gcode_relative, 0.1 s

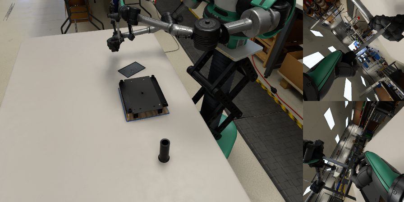R 486 -278 234, -21 92 32, 97 23 -2, 0, tips 19 40 106, 20 53 107, 7 45 63, -10 43 56, -22 42 51. L 531 -326 388, 68 -73 -7, 73 67 13, 0, tips 35 -64 103, 20 -38 67, 5 -37 67, -9 -33 63, -22 -31 60. Base. Camera 865 750 819, -36 -64 -68, -88 48 1

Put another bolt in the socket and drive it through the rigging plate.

T1 G91 G1 X0.0 Y-0.1 Z0.9 A0.0 B0.0 C-0.6 S0.0
T2 M100 (little) -0.3 0.1 1.3
